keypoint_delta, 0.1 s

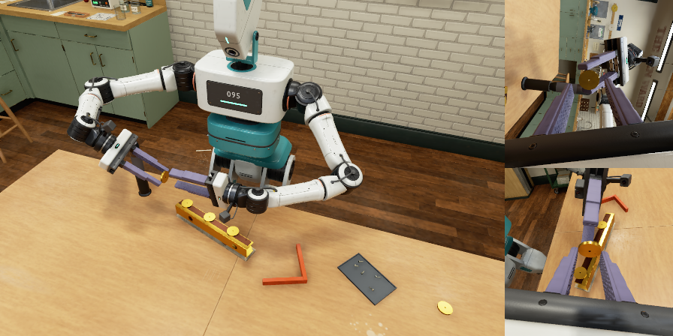R -270 681 776, 81 57 -13, -33 27 -90, 38. L -216 679 761, -94 0 34, -9 -97 -24, 54. Base. Camera 895, 1 64 77, 100 -2 0

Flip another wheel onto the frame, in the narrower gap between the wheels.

R510501500488507464513487531 L500500500500500500500500500 B500500500
